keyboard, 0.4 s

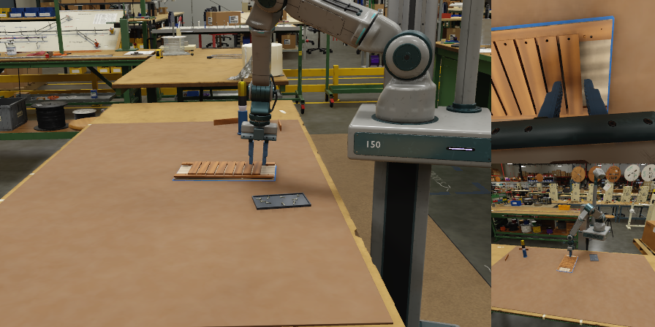R 29 504 1734, -6 100 -1, 100 6 -7, 30. Base. Camera 547, -1 28 96, 100 2 0

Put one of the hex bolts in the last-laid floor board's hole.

> d16 r8 s72 k14 q7 l2
